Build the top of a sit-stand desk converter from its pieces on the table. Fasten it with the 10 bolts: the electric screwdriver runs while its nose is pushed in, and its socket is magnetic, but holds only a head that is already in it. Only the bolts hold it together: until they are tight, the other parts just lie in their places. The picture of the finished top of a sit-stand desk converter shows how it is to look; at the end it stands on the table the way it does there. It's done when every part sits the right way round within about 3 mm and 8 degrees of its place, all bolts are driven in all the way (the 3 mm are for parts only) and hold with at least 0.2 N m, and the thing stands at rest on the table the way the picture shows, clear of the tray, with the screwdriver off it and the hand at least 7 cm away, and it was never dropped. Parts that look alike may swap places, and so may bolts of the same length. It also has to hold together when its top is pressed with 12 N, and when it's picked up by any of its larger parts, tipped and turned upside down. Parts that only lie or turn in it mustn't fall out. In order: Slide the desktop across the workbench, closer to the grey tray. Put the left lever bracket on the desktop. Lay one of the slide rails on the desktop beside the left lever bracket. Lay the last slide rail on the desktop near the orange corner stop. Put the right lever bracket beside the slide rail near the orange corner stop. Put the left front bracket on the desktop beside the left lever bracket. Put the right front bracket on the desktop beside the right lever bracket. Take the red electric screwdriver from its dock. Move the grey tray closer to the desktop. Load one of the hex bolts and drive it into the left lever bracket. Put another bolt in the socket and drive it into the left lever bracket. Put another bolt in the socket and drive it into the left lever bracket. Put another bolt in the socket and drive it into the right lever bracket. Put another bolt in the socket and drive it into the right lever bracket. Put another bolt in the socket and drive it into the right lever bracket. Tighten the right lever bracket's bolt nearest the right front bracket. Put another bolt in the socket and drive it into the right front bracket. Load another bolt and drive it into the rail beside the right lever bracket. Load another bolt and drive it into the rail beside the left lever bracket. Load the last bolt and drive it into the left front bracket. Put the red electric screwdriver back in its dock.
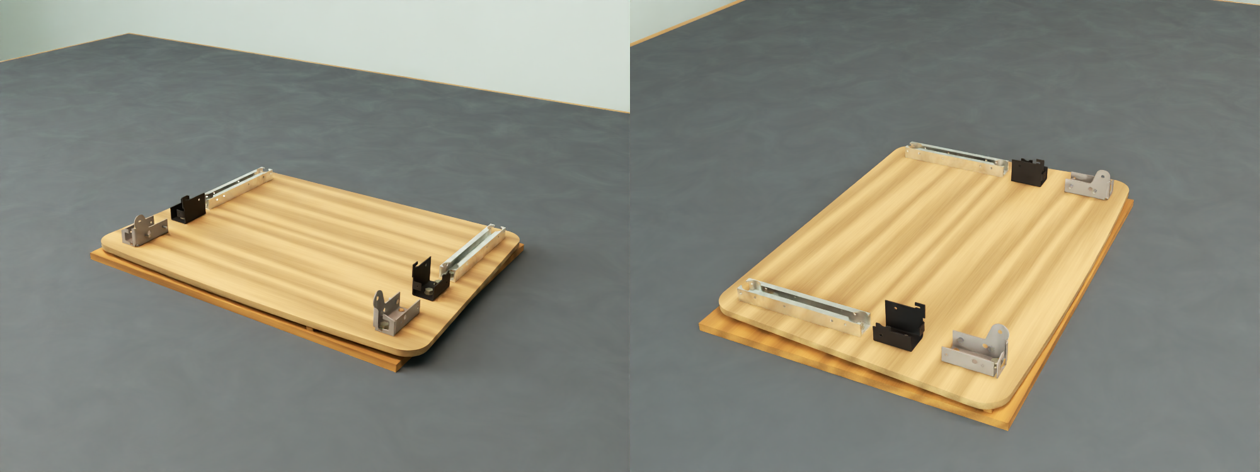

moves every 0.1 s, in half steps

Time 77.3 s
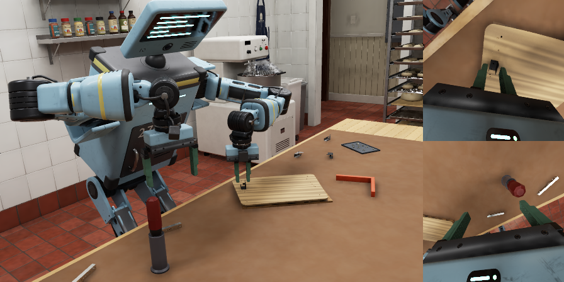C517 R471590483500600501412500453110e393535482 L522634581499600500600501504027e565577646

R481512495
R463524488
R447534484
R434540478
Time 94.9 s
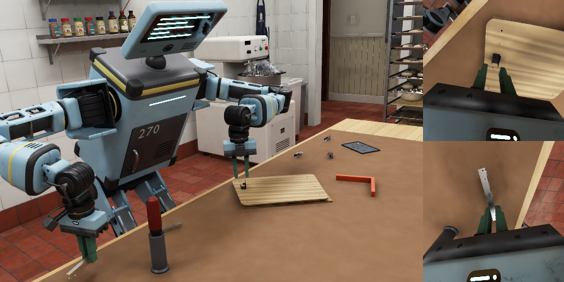C517 R416635473503600502409502541010e345560500 L520628578503600495600497496027e565574642

R554456524511512483500 L477454457483532485500
R567460530513516478500 L473454452482536481500
R578458534516518475500 L474452448481536477500
R579458538518520474500 L475452445482536475500
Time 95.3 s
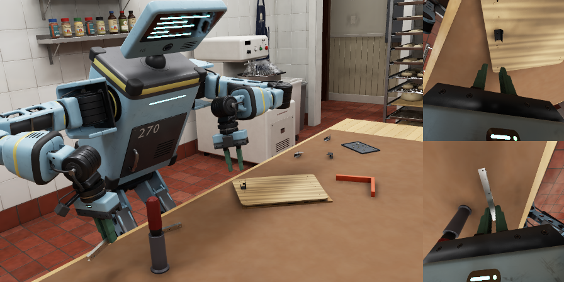C517 R428626478516598508414510550010e348559498 L516619570512598482595483475027e563568632

R580458540520520473500 L473452446484538474500
R579458543520518475500 L472454449485536473500
R580454540522518474500 L474452448485534472500e477456447
R580454540522518474500 L475450447486534469500
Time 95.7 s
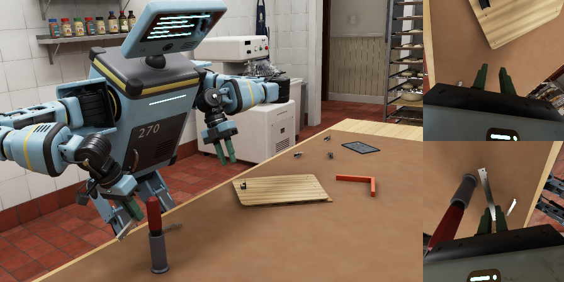C517 R448615488539590520427517566010e352557494 L509607556526589463576458451027e559559619

R577456539523516476500 L474450450488534468500
R576458541524516484500e536482477 L472450451489532466503
R578460541523512493500 L474448448489530466500
R578466541523508504500e576468462 L473448446489530466496
